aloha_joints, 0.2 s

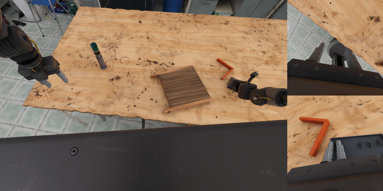R joints 49 65 -109 77 15 -33 -67, 525 -639 21, 70 -36 -62, -46 -89 0, 10. L joints 104 55 -106 126 -82 4 -4, 419 350 269, 0 0 -100, 26 -96 0, 60. Torso joints 807. Base. Camera 112 -5 721, 44 -3 -90, -6 -100 0
[1.823, 0.961, -1.847, 2.206, -1.435, 0.074, -0.076, 0.54, 0.852, 1.138, -1.900, 1.339, 0.270, -0.583, -1.174, 0.09, 0.807, 0.000, 0.000, 0.000]

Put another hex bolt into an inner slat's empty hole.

[1.823, 0.961, -1.847, 2.206, -1.435, 0.073, -0.076, 0.54, 0.850, 1.152, -1.918, 1.322, 0.308, -0.502, -1.219, 0.09, 0.807, 0.000, 0.000, 0.000]
